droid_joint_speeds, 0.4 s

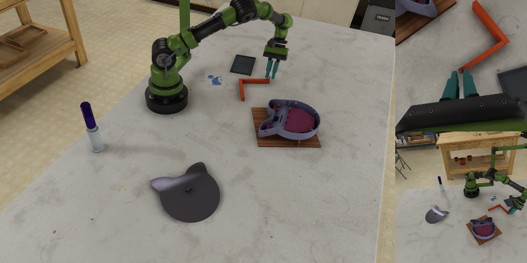R joints -32 57 37 75 -77 102 -47, 326 321 31, 5 -45 -89, -100 -5 -3, 15. Camera 542 -841 811, -31 64 -70, 90 44 1

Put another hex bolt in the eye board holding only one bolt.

[0.57, -0.22, 0.41, 0.53, 0.31, -0.82, 0.38, 0.84]
